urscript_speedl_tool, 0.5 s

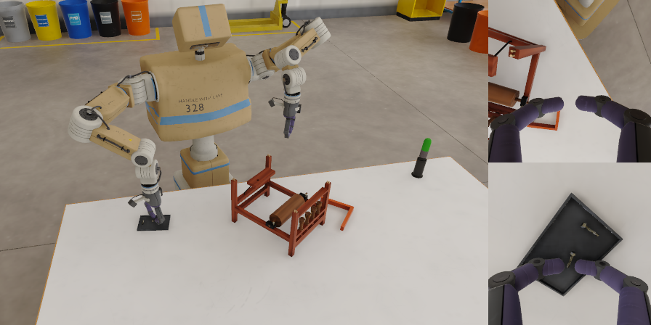R -326 998 1078, 0 100 0, -63 0 78, 11, tips 0 -14 130, 0 14 130. L 177 758 1301, 0 100 0, 32 0 95, 13, tips 0 15 131, 0 -14 130. Base. Camera 1006, 0 56 83, 100 -1 0

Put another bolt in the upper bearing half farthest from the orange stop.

speedl(in_tool([0.000, 0.001, 0.008, 0.00, 0.00, 0.00]), a=5) # right
rq_move(233) # right
set_thumb([0.000, 0.000, 0.000]) # right
set_index([0.000, 0.000, 0.000]) # right
speedl(in_tool([0.000, 0.001, 0.000, 0.00, 0.00, 0.00]), a=5) # left
rq_move(230) # left
set_thumb([0.000, 0.000, 0.000]) # left
set_index([0.000, 0.000, 0.000]) # left
set_base([0.000, 0.000, 0.000])
